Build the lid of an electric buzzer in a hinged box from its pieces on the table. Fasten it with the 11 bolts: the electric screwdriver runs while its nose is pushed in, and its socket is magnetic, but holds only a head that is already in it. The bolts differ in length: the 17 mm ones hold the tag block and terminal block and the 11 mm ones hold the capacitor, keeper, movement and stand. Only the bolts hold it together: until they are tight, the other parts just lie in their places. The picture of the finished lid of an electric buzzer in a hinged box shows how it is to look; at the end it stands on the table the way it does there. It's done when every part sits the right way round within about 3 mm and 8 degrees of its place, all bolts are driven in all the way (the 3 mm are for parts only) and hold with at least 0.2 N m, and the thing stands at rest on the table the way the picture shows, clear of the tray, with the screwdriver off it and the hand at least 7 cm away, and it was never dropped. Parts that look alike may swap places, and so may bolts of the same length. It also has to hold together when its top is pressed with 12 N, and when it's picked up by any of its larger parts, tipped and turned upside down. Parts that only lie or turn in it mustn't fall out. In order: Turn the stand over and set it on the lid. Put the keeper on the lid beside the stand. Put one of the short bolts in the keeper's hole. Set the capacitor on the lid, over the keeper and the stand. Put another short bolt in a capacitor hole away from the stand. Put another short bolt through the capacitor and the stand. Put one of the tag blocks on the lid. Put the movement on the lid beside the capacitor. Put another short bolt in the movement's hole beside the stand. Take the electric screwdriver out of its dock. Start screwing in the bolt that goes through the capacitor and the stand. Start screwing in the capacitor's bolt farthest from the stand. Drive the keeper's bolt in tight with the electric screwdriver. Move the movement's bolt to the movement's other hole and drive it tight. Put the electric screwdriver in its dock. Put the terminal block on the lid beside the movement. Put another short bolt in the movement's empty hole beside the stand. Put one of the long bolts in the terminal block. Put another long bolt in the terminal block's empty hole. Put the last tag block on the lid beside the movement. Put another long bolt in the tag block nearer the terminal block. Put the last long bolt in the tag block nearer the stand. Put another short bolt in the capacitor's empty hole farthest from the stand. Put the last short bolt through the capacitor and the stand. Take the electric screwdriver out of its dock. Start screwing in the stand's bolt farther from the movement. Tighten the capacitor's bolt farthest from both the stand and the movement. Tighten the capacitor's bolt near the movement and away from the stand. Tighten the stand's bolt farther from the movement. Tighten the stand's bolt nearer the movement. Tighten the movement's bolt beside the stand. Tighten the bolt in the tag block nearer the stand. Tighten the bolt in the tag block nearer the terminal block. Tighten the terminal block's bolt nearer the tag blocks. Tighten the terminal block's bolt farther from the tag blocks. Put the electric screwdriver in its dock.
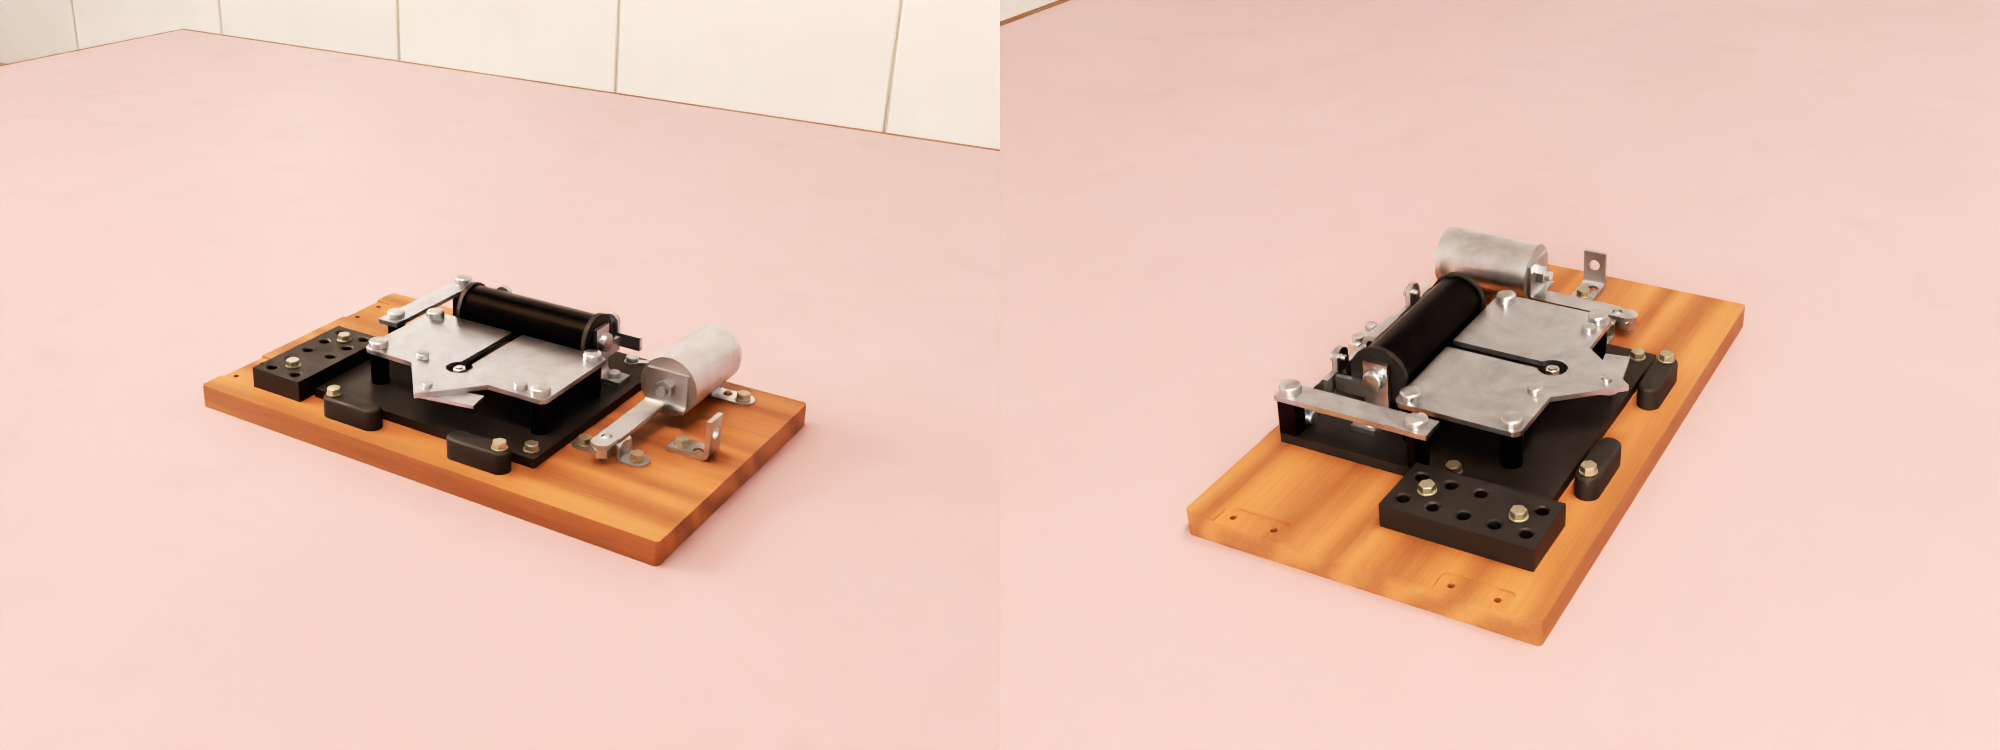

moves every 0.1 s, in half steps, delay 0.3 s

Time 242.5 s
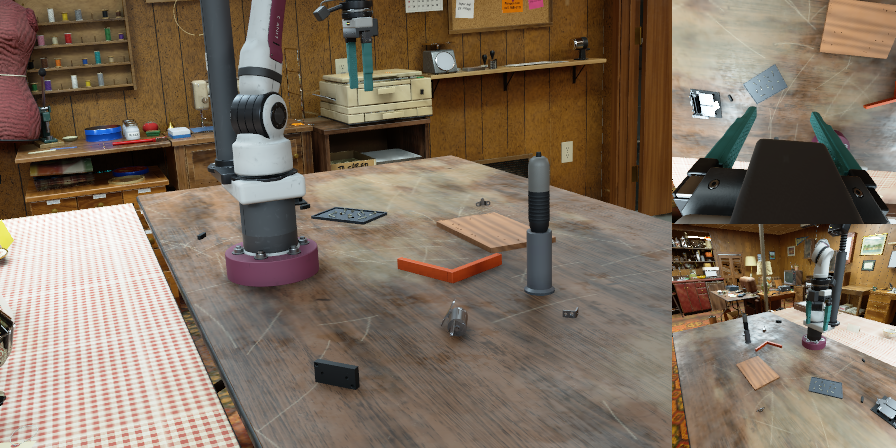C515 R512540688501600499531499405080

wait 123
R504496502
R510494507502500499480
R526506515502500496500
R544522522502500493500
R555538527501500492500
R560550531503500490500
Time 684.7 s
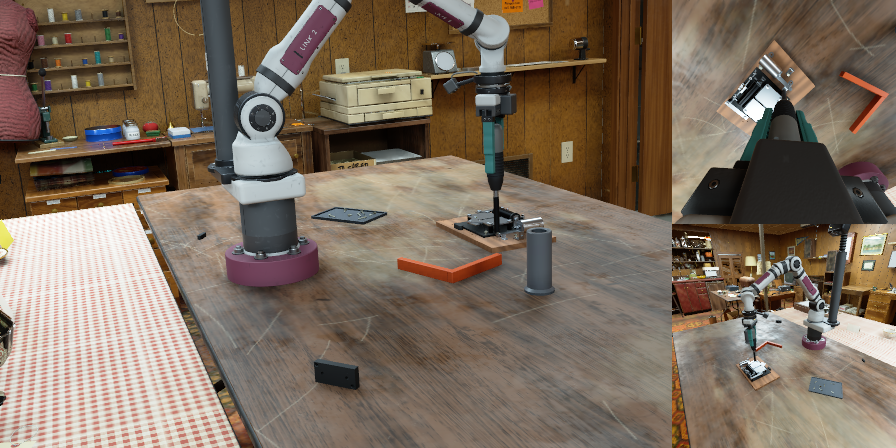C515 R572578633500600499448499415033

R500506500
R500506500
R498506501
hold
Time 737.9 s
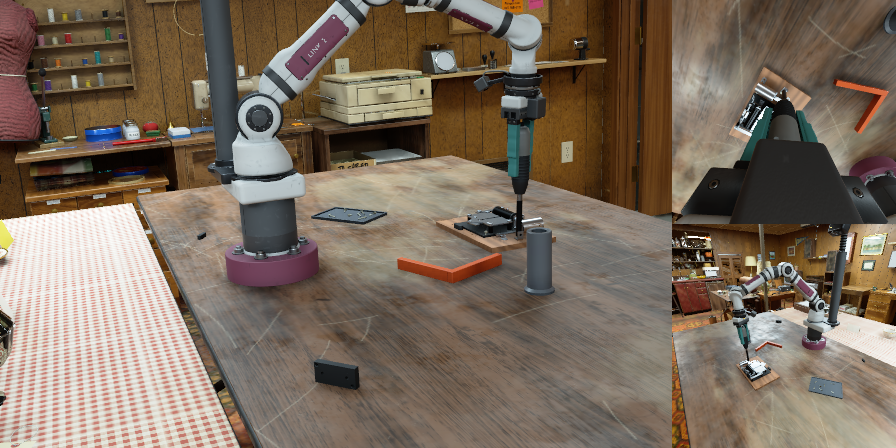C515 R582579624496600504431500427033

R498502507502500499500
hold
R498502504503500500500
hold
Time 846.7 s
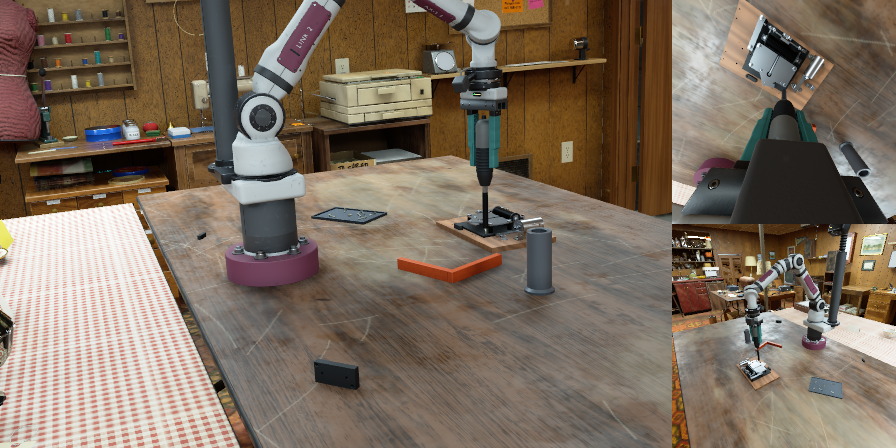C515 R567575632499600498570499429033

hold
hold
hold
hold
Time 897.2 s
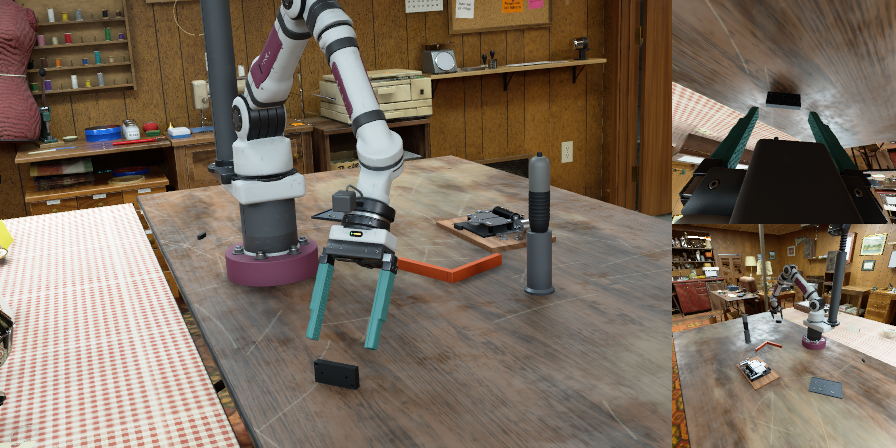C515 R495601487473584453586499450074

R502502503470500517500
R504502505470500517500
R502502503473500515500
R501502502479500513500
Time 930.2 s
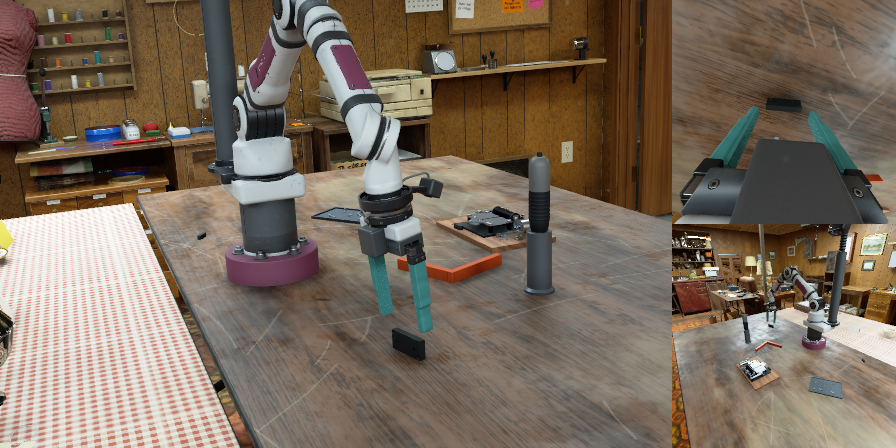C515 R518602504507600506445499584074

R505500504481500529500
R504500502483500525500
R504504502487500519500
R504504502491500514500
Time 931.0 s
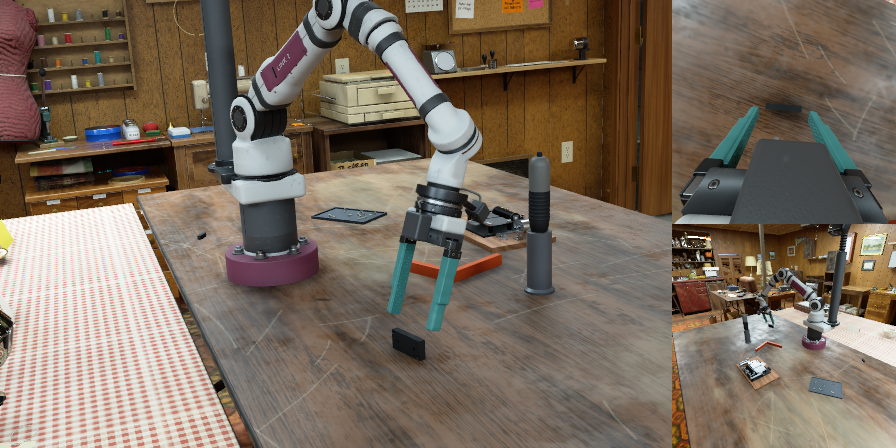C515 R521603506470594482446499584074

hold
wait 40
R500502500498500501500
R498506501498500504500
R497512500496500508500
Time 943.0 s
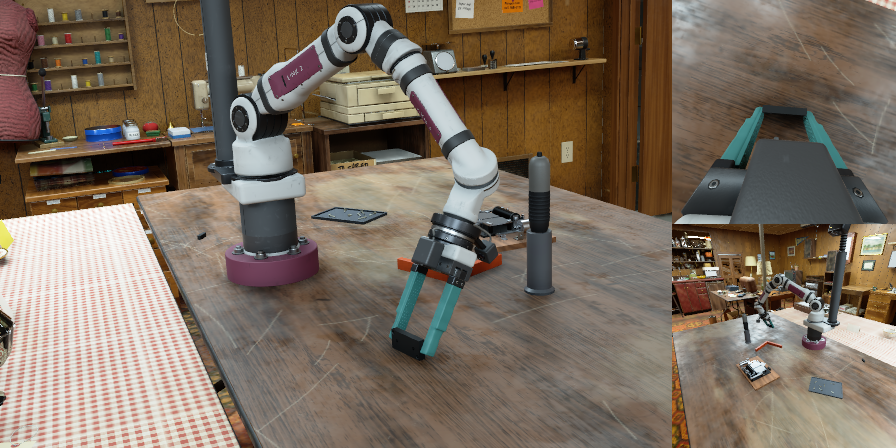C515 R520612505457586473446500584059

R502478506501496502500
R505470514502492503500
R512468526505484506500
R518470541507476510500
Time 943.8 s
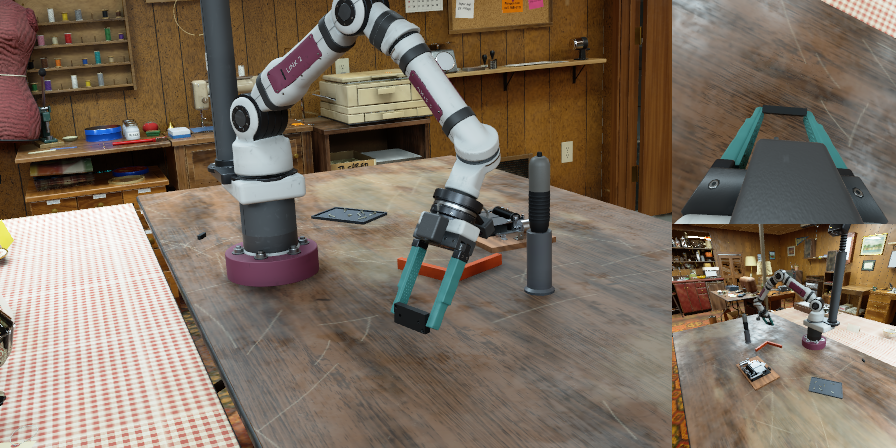C515 R522604511458586470436495576059

R517488557511468515500
R517488560511468515500
R514488559511468515500
R511488556511468515500
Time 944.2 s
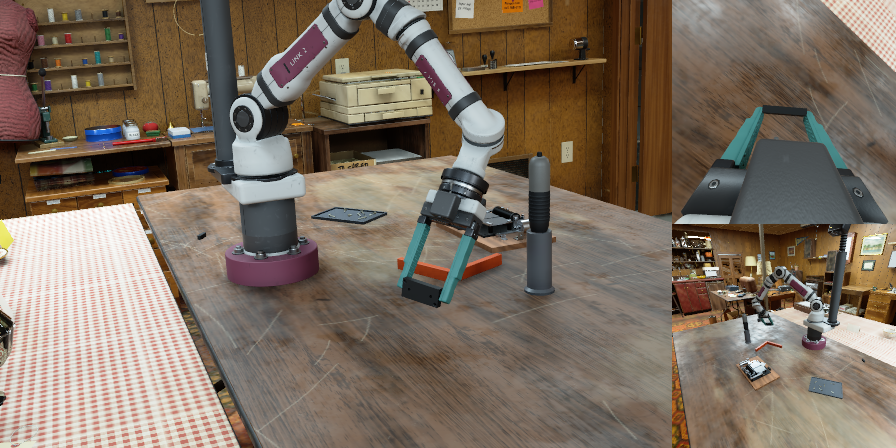C515 R526600522457584466422485561059

R512488553511468515500
R514488552509468516500
R514490552509468516500
R514492552510468517500
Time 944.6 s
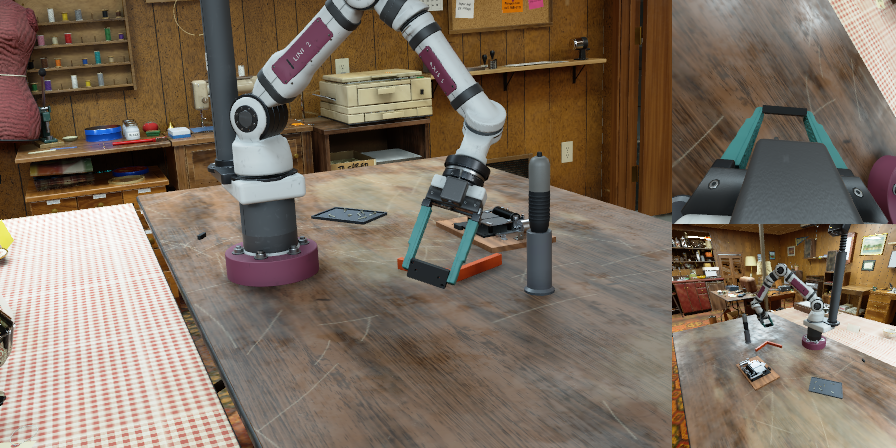C515 R530597536458581460411471536059

R511494552510470517500
R510496550507470517500
R510496550507468517500
R511496549507468517500
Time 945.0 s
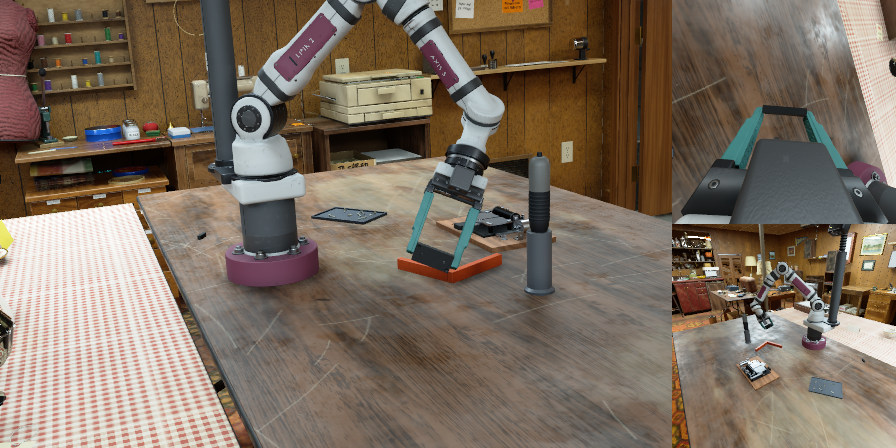C515 R533594548459579455409459511059

R509496546507468517500
R506498545507468517500
R506498545507470517500
R509498543509470518500
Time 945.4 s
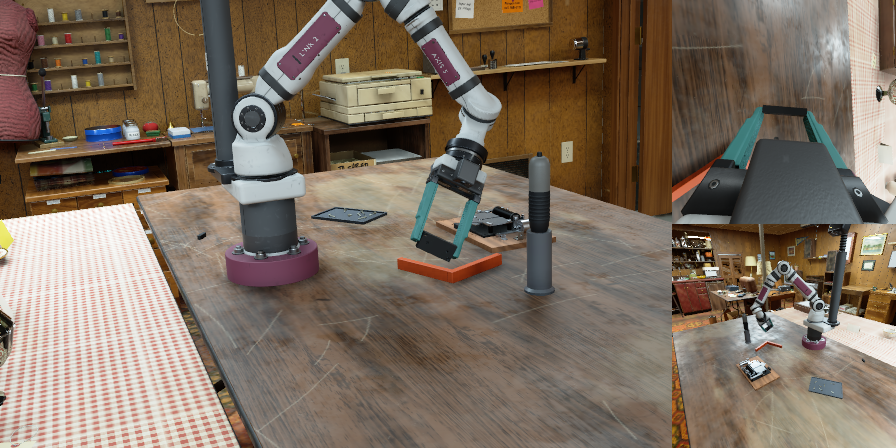C515 R534594558460577450414449491059

R508498541507470520500
R508498541506470518500
R508498544506468518500
R508498544506470518500
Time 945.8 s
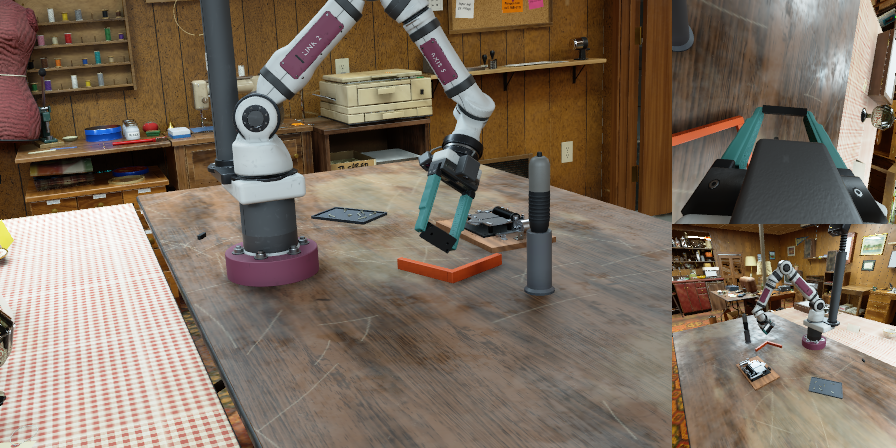C515 R536593569464574444429439466059

R506498542506470518500
R508498541505470521500
R507498540505470521500
R505498541504470519500
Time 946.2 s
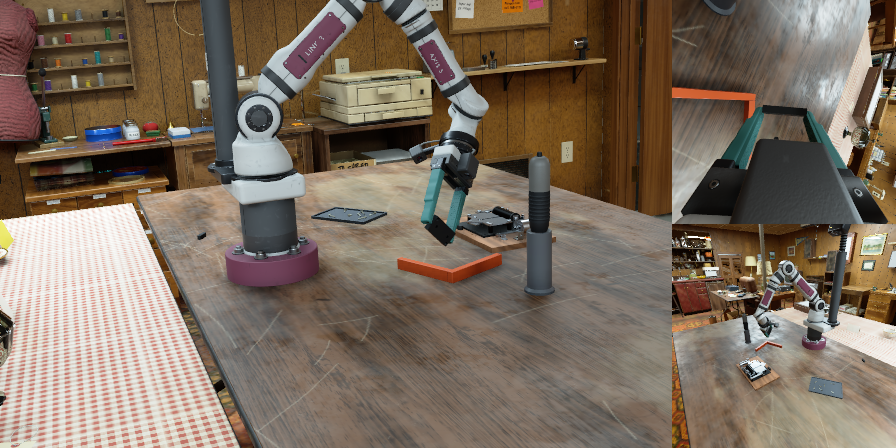C515 R538592578468571438448432449059

R506500542504470519500
R510500540503470520500
R510500540503470520500
R510500540503470520500
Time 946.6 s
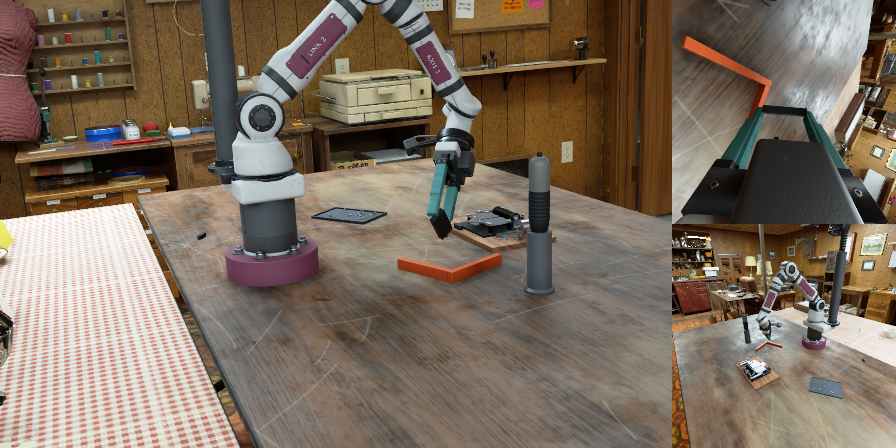C515 R539592587472569433472428437059

R508500541503470520500
R508502541503470520500
R508502541503472520500
R511500542501472522500
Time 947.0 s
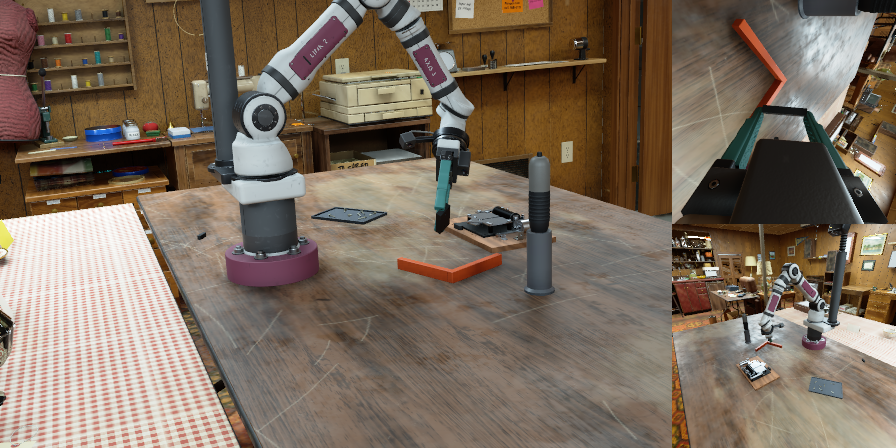C515 R540592595477566429495426433059

R511500542500470520500
R511502542500470520500
R512502541499472523500
R515502541499472523500
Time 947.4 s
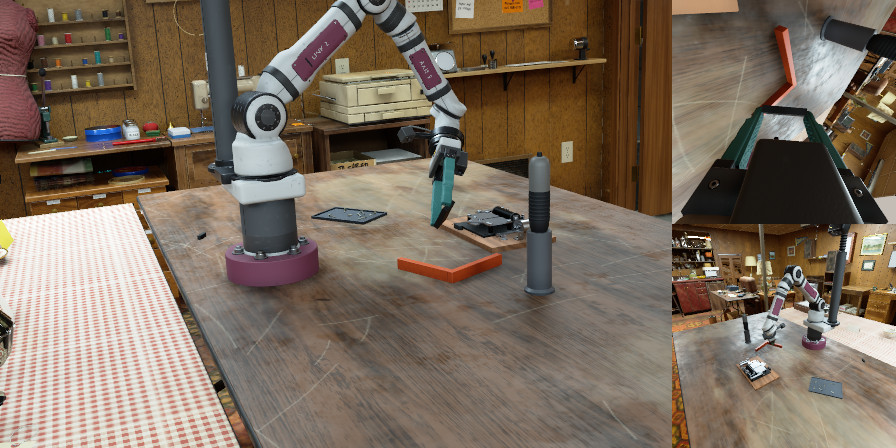C515 R542592604483564425522428434059

R516504543498470521500
R515504544498470521500
R515504544498470521500
R515504544498470521500
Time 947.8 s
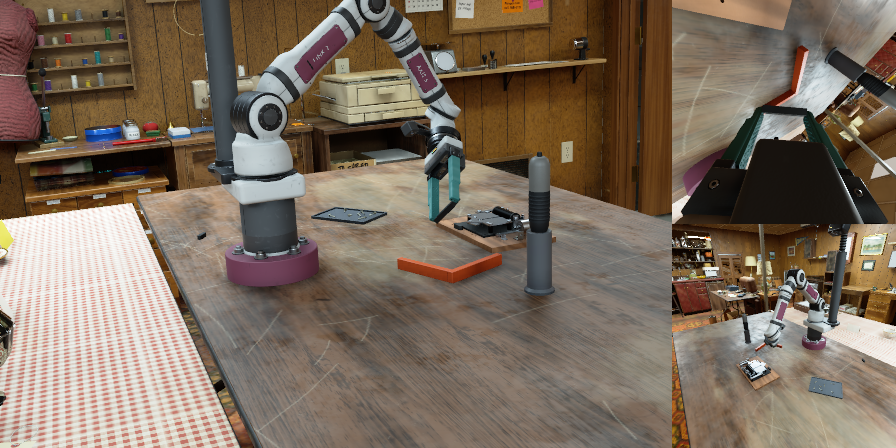C515 R545592614490561421550435443059

R513506545497472522500
R512506546497472522500
R514508549497472522500
R517508550495472521500
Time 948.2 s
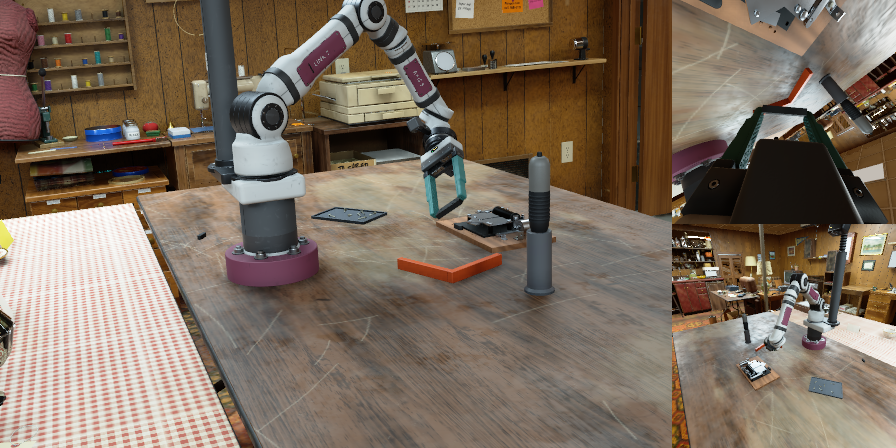C515 R548593624499558419571444458059

R517508550495470521500
R515508551494470522500
R515510554494472522500
R515510558494472522500
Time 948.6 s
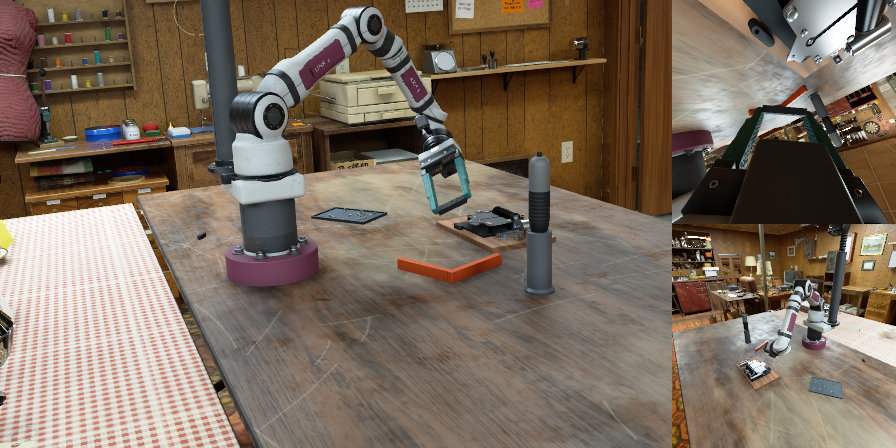C515 R551594635506556417587456477059

R514512559494472522500
R512514561494472522500
R513516562491470522500
R514520559491470522500
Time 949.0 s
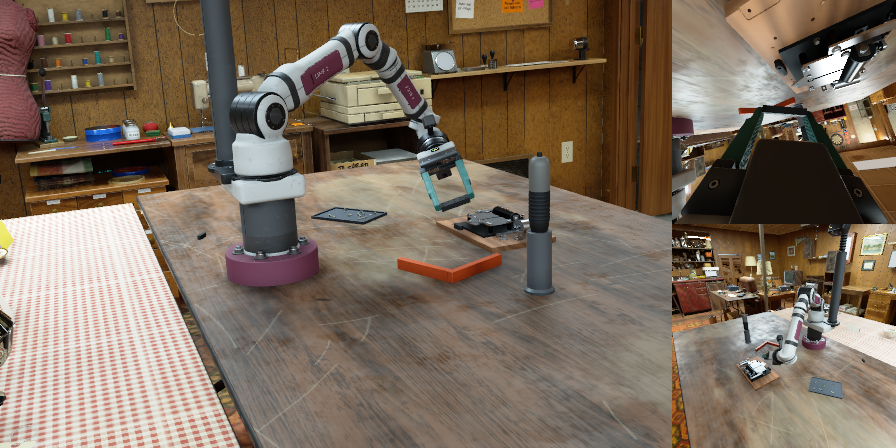C515 R554596646514553417596472498059

R515528551493474520500
R517538540491476519500
R515538521494482512500
R511530502499490506500
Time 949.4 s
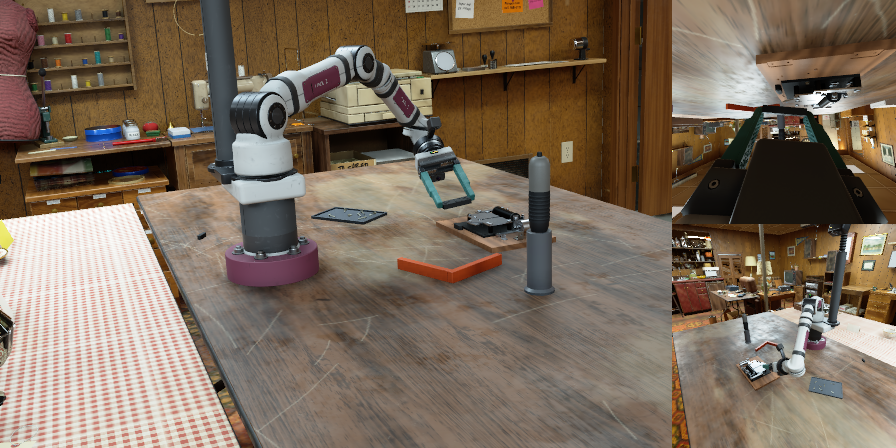C515 R556598658522551417598487518059

R507518492
R502510493
hold
hold
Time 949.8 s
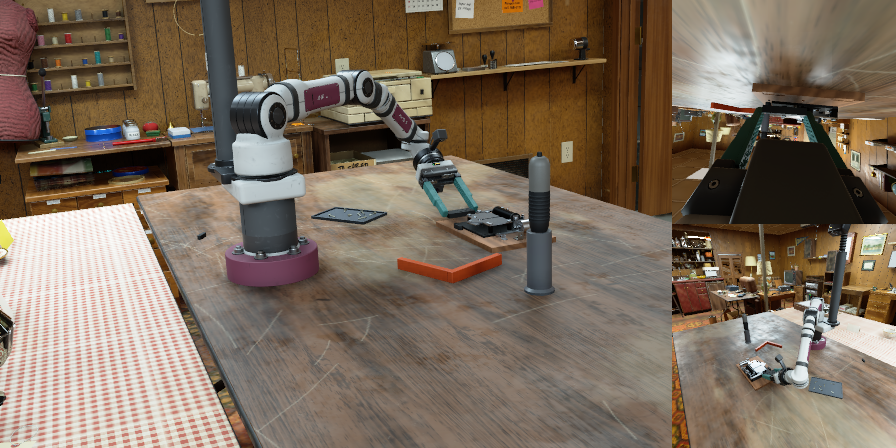C515 R560606664529550418594500533059

R500500500
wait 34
R500502500
R500504497
R500504497
R500504497
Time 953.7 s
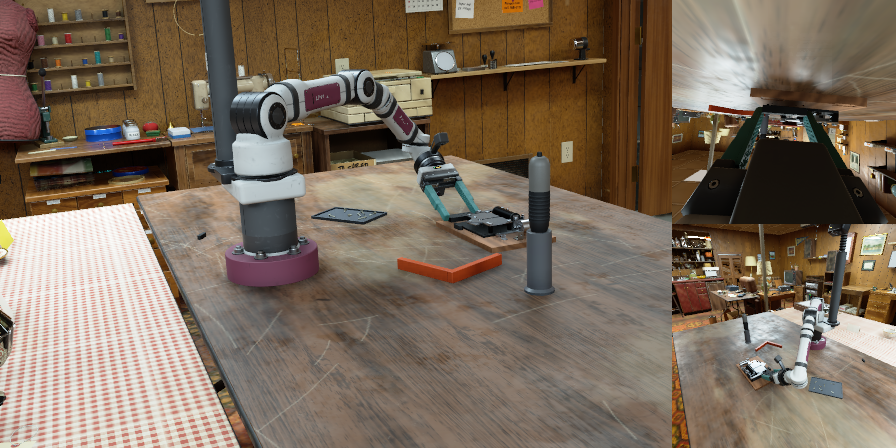C515 R560607663529550418594499533059

R499504498
R499504498
R498504501
hold
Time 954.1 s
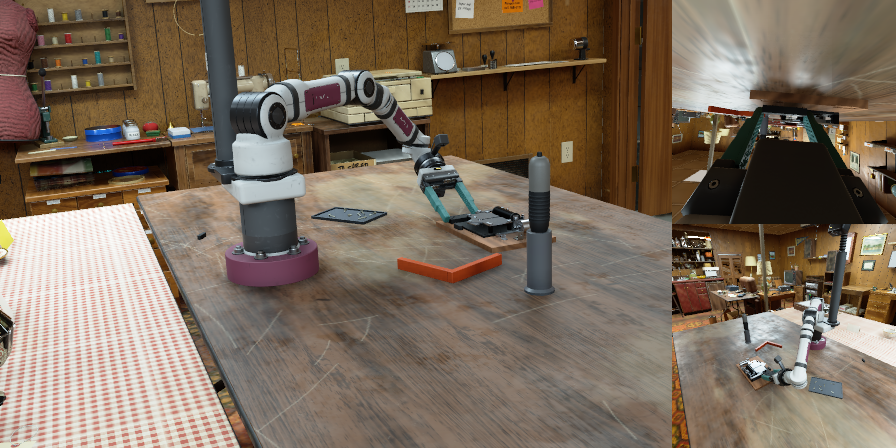C515 R560608663529550418594499533059

hold
hold
hold
hold
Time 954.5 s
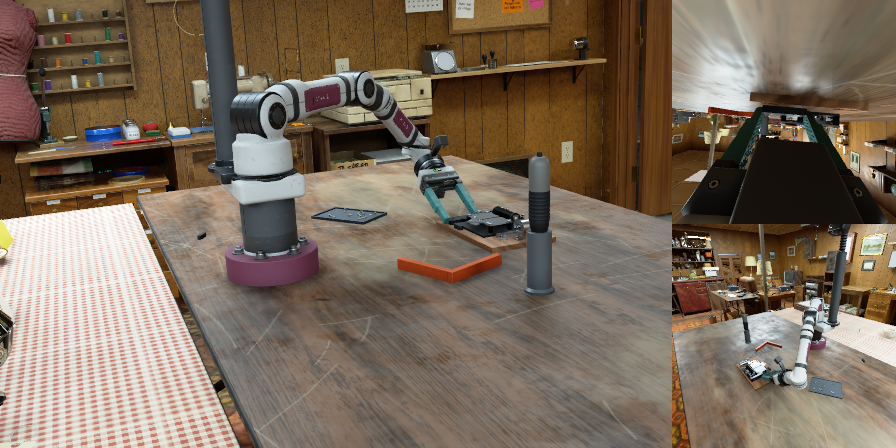C515 R560609663529550418594499533059

R500502500500500500515
R500502500500500500506
hold
hold
R500500500
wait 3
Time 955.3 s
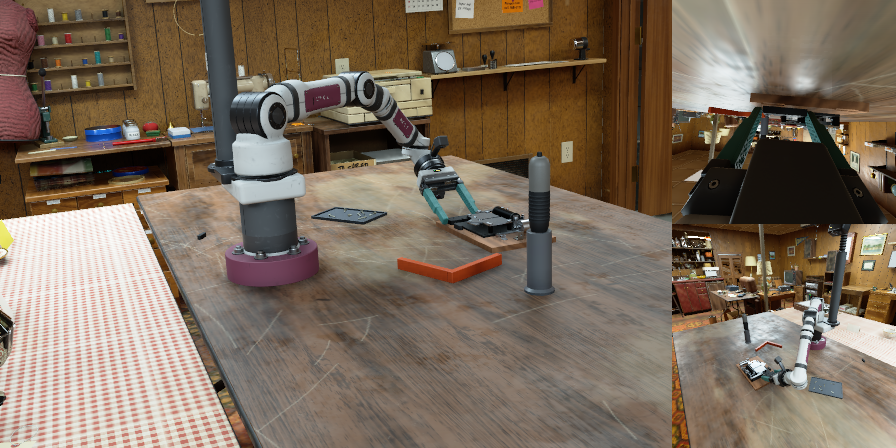C515 R560609663529550418594499533065

hold
hold
hold
hold
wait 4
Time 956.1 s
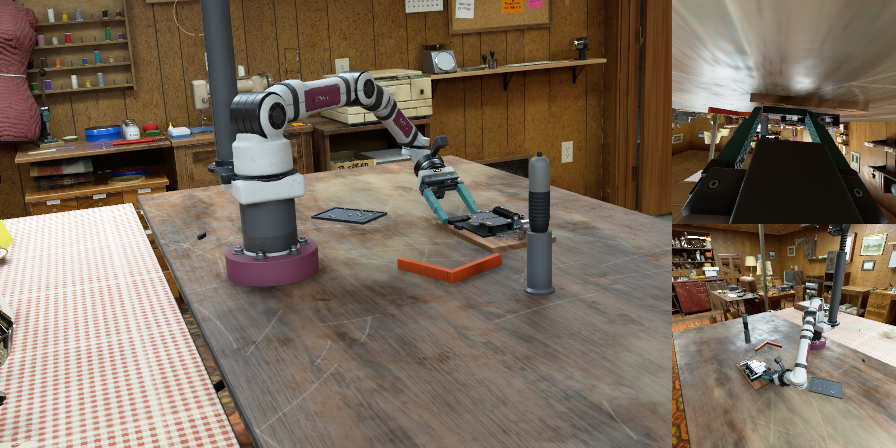C515 R560609663529550418594499533065

hold
hold
hold
hold
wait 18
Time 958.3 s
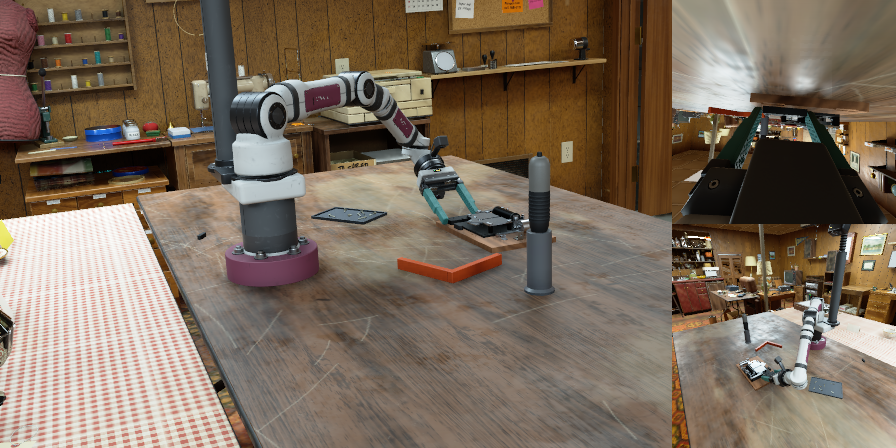C515 R560609663529550418594499533065

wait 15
R498496501
R496490505
R492480513503502500500
R485472521506504501460
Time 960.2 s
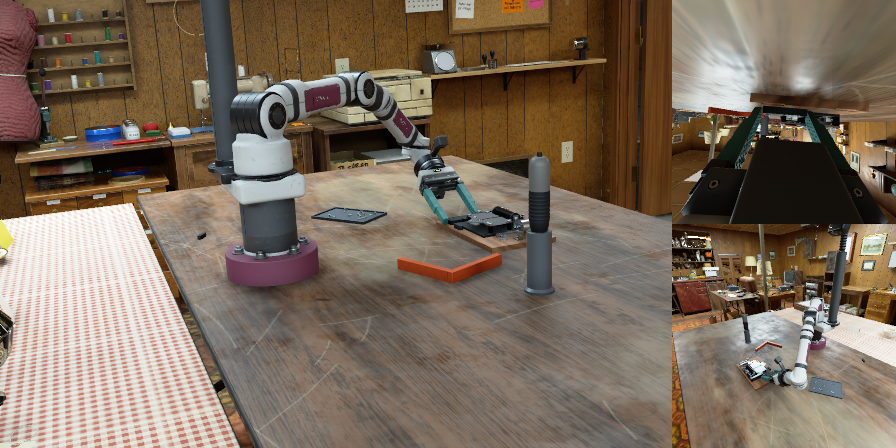C515 R560609663529550418594499533065

R470470530514510499460
R453472537525516497461
R444478539529518496500
R442486535530520497500
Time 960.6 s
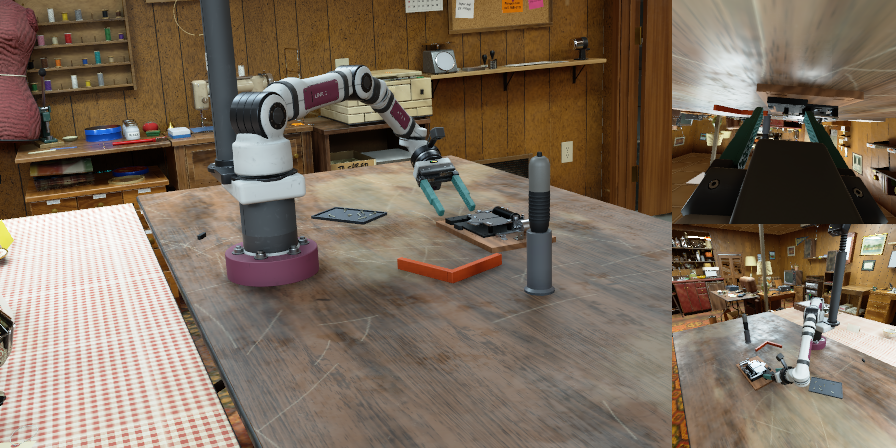C515 R557604666527553420595498531054

R443494534530520497500
R445496533530520497500
R446498532532520499500
R447498529532520499500
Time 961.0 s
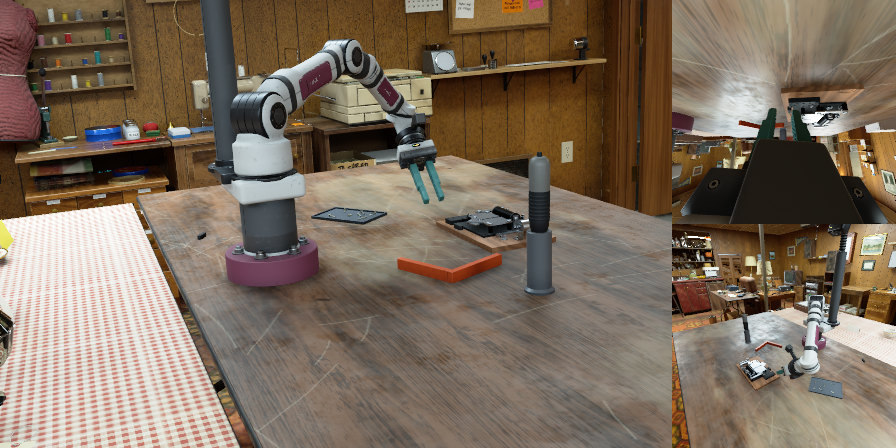C515 R547600673520567428598491519022

R449498528532520499500
R450502527532520499500
R450502527532520496500
R450502527532520496500
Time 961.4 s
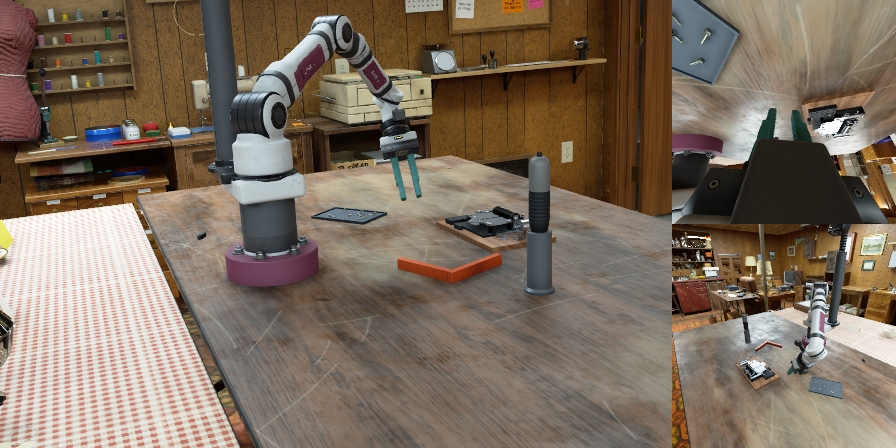C515 R534600681512583445599486501022

R450502527532520499500
R452502526532520499500
R452506523532520499500
R452510523532520499500
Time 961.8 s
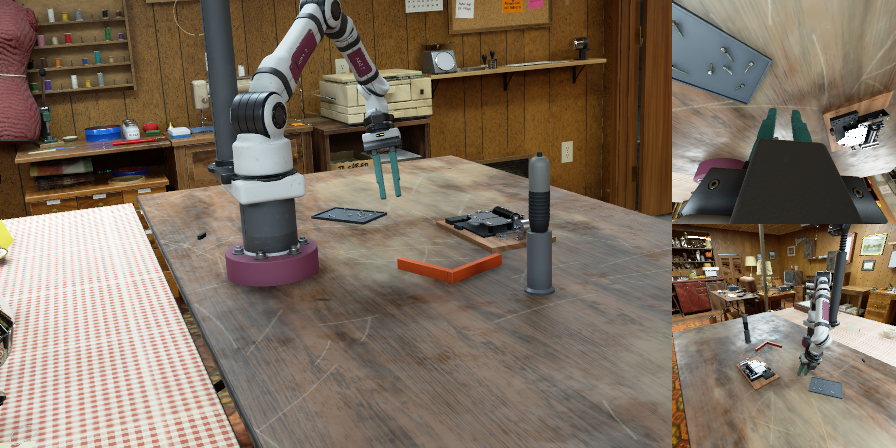C515 R523600687509593464597485483022

R453512524532520499500
R455512526530518497500
R456514525530518497500
R457516522529516499500
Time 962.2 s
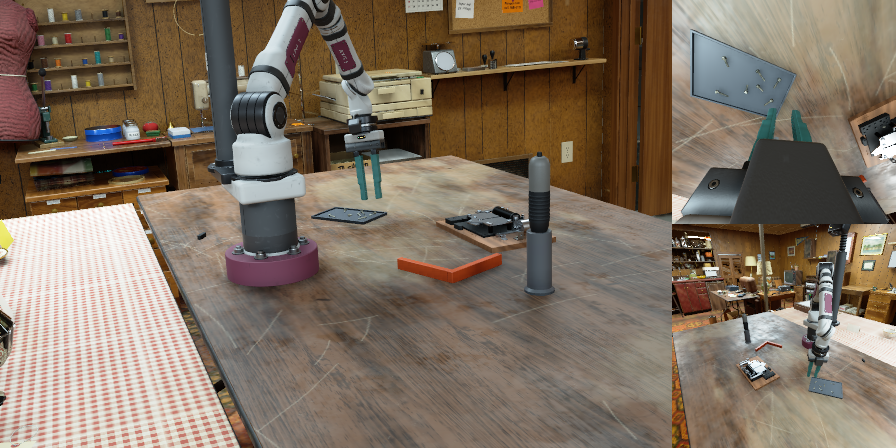C515 R513602692507599486593489466022

R464516519524514499500
R473514515517512500500
R482514509513506501500
R489512505
